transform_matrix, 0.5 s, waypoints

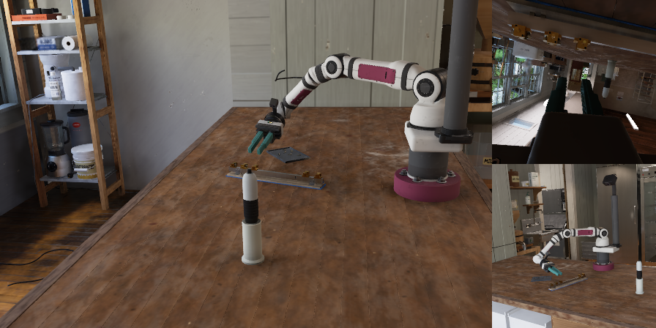R 488 -80 86, 22 93 -30, -97 21 -9, 18. Camera 206 1356 516, 20 -93 -31, -98 -20 -4
matrix: 0.017 -0.974 0.225 0.488 -0.311 0.208 0.927 -0.080 -0.950 -0.086 -0.300 0.086; gripper: 0.018

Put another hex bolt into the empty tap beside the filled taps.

matrix: 0.228 -0.973 0.038 0.424 -0.530 -0.091 0.843 -0.087 -0.817 -0.212 -0.537 0.079
